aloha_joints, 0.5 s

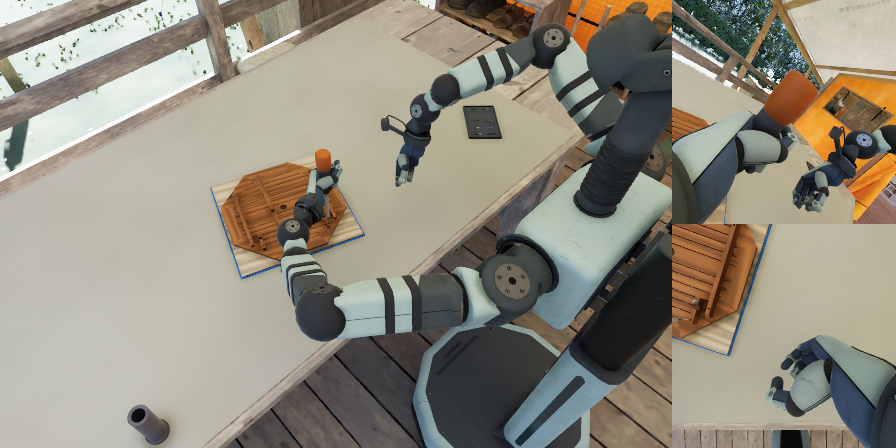R joints 120 13 59 94 42 -33 50, 454 45 99, -44 69 -57, 47 -37 -81, 6, tips 15 26 91, 15 53 92, 5 37 62, -8 34 55. L joints 106 61 41 96 -41 -35 8, 513 165 200, -26 -96 5, -96 26 0, 0, tips 30 -55 85, 17 -31 58, 4 -30 58, -8 -27 53. Torso joints 602. Base. Camera -72 676 994, 48 -39 -79, -66 -75 -4
[1.851, 1.066, 0.722, 1.674, -0.709, -0.615, 0.146, 0.00, 0.030, -0.055, 0.085, 0.017, -0.031, 0.058, 0.004, -0.030, 0.058, -0.008, -0.027, 0.053, 2.095, 0.228, 1.030, 1.640, 0.736, -0.583, 0.873, 0.08, 0.015, 0.026, 0.091, 0.015, 0.053, 0.092, 0.005, 0.037, 0.062, -0.008, 0.034, 0.055, 0.602, 0.000, 0.000, 0.000]

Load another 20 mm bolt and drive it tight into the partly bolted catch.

[1.843, 1.063, 0.718, 1.671, -0.715, -0.615, 0.136, 0.01, 0.029, -0.059, 0.083, 0.018, -0.038, 0.047, 0.005, -0.039, 0.046, -0.009, -0.038, 0.044, 2.096, 0.229, 1.029, 1.640, 0.735, -0.582, 0.871, 0.08, 0.015, 0.025, 0.091, 0.015, 0.052, 0.091, 0.005, 0.037, 0.062, -0.008, 0.034, 0.055, 0.602, 0.000, 0.000, 0.000]
